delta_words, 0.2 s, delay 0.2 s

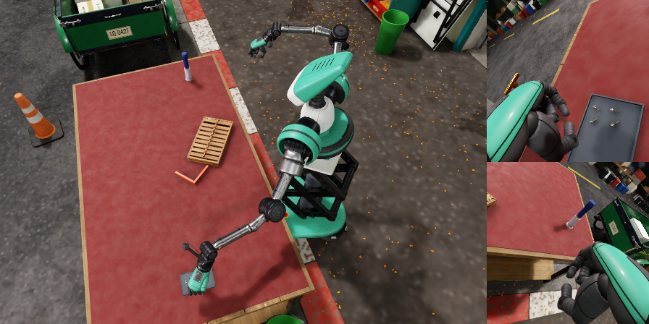R 53 1316 1635, 0 100 0, -98 0 21, 2, tips 18 34 106, 18 59 108, 6 43 74, -10 40 66, -21 39 59. L -228 1527 391, -2 100 -3, 45 3 89, 2, tips 18 -34 106, 18 -59 108, 7 -43 74, -10 -40 66, -21 -39 59. Base. Camera 1579, -1 83 56, 100 2 0

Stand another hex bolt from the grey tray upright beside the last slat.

R right 0 close 1t500501500m500500500r500500500l500500500 L left 14 down 24 away 6 tipaway 0 open 1t500500500m500500499r500500500l500500500
